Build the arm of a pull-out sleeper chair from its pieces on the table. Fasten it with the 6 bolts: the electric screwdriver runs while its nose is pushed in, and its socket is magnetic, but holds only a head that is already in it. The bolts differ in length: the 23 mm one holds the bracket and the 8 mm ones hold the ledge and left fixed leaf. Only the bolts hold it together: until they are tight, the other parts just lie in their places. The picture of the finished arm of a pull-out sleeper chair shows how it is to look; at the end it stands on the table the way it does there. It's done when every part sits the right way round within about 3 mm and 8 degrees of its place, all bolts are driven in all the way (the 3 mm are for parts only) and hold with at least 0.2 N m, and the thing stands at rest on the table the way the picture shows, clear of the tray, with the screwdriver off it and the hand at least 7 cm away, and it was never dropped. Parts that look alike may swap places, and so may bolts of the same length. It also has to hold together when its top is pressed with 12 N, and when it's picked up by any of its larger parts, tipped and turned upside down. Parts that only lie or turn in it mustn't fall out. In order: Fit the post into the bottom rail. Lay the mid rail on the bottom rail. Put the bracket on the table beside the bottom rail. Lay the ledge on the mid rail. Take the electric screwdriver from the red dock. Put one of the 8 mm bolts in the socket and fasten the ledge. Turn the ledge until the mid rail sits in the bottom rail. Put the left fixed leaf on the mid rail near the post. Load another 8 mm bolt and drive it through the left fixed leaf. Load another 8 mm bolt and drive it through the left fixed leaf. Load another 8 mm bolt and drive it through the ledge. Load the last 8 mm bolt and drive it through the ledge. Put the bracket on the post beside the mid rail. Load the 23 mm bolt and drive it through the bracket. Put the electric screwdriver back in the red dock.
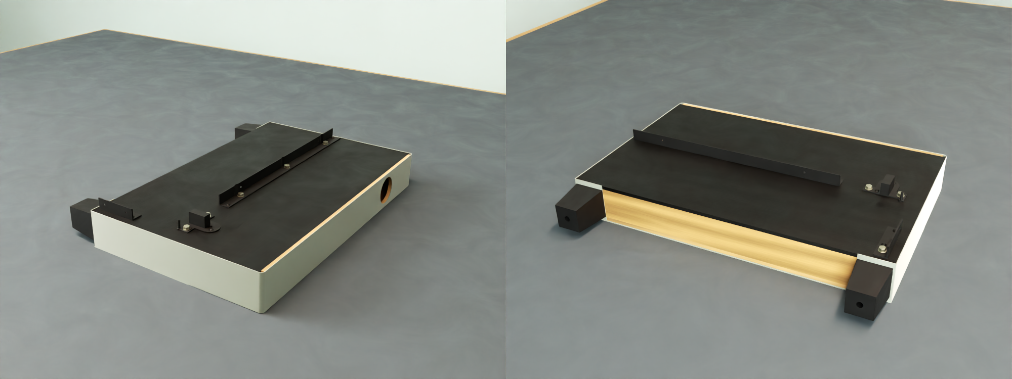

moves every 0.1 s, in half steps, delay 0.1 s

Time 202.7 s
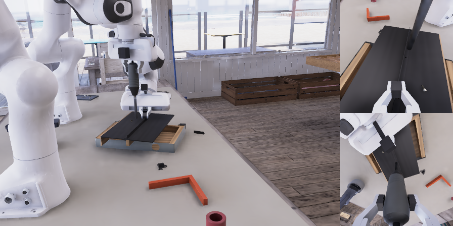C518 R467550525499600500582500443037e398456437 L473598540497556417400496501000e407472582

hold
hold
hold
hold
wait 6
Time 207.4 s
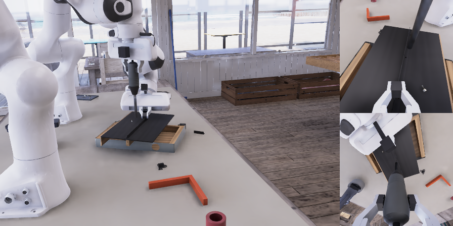C518 R467549525499600500582500443037e398456437 L473598540497556417400496501000e407472582

hold
hold
hold
hold
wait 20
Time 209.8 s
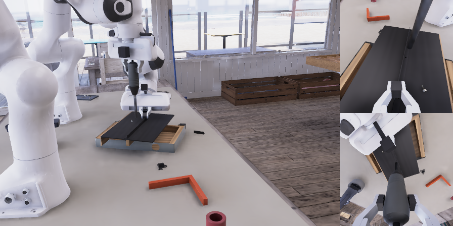C518 R467549525499600500582500443037e398456437 L473598540497556417400496501000e407472582

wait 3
R499494502 L499498502
R499486502 L499490504
R502474499 L500478508
R506462491 L501466513501502498500
R515462475 L498464514500512494500
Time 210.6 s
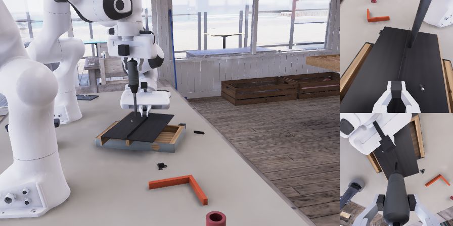C518 R467547525499600500582500443037e397456436 L473596541497556417400496501000e406470584

R529476452 L494474509502528486500
R541492432 L491488502502542478500e499500498
R546498421 L488498497503552472500
R546500419 L486504496504556470506
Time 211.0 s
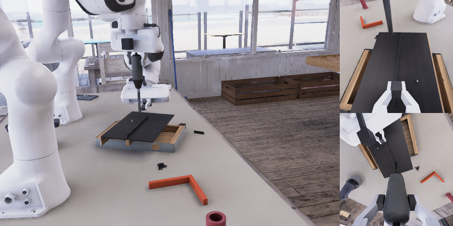C518 R473542516499600500582501443037e394457432 L472590543488557419402506519000e404468587

R548500420 L487504494504558470500
R551500418 L489504495504558470500
R551500418 L490504497504558470500
R548500420 L488506497503556472500
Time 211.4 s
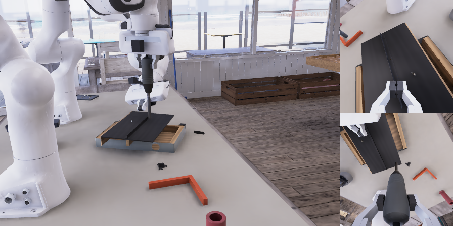C518 R483542499499600500582501443037e391458428 L469591542469564430422526558002e405469585

R545500425 L488506497501556471500e494504484
R538498436 L488506497502556469505
R526498455 L490504497504556470500
R515498475 L490504497504558470500
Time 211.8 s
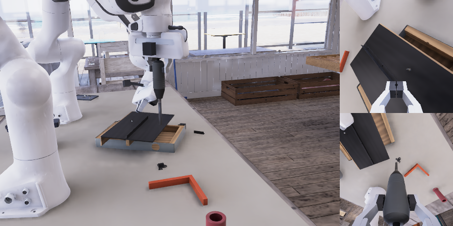C518 R491543485499600500582501443037e391458428 L467592542459572444455537581002e404470582

L490504497504558470500
L490504497504556470504
L490504497504556470500e477494494
L490506497504556468500
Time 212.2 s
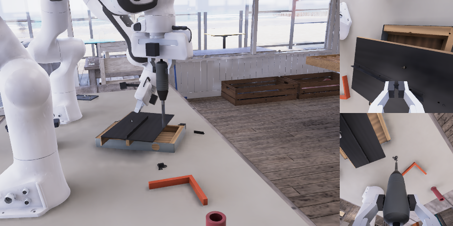C518 R494543480499600500582500443037e391458428 L465593541457584467507540592006e402469581

L491506495502556468500
R500498500 L493506496502556469500
L492506498504556470500
L491504495504556468503
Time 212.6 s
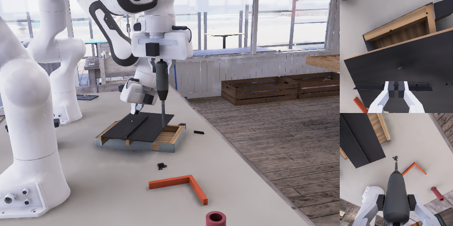C518 R494543480499600500582500443037e391458428 L463594541466593483547533582006e397467581

L493504496504556468500
L493504496504556470500
L493504496501554471500e479492503
L493504496502546476500
